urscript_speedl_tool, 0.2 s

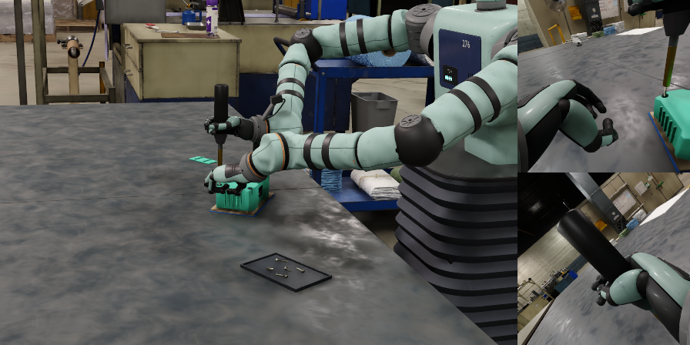R -98 362 1623, -51 -3 -86, -86 -2 51, 0, tips 13 45 99, 20 43 105, 4 30 100. L -63 492 1554, -11 81 57, 99 11 4, 5, tips 15 -27 90, 15 -52 92, 5 -37 62. Base. Camera 566, 1 27 96, 100 -3 0

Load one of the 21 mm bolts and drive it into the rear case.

speedl(in_tool([-0.028, 0.001, 0.001, 0.00, 0.00, 0.00]), a=5) # right
rq_move(255) # right
set_thumb([0.000, 0.000, 0.000]) # right
set_index([0.000, 0.000, 0.000]) # right
set_middle([0.000, 0.000, 0.000]) # right
speedl(in_tool([0.000, 0.000, 0.000, 0.00, 0.00, 0.00]), a=5) # left
rq_move(240) # left
set_thumb([0.000, 0.000, 0.000]) # left
set_index([0.000, 0.000, 0.000]) # left
set_middle([0.000, 0.000, 0.000]) # left
set_base([0.000, 0.000, 0.00])
